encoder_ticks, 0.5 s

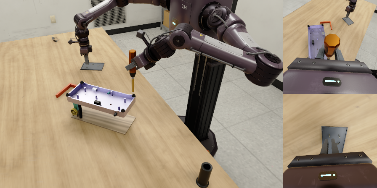R joints 84 50 -110 58 -67 9 -60, 546 -449 47, 0 0 -100, -33 -94 0, 10. L joints 37 76 -27 130 -56 9 80, 455 143 305, 38 -67 -64, -87 -49 0, 30. Torso joints 726. Base. Camera 757 924 782, -33 -73 -60, -91 41 0
3005,2621,795,2705,1289,2155,1360,10,2472,2912,1742,3527,1407,2150,2960,30,726,0,0,2048

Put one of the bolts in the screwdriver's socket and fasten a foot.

3005,2622,795,2706,1289,2155,1360,10,2454,2926,1743,3532,1426,2150,2955,20,726,0,0,2048
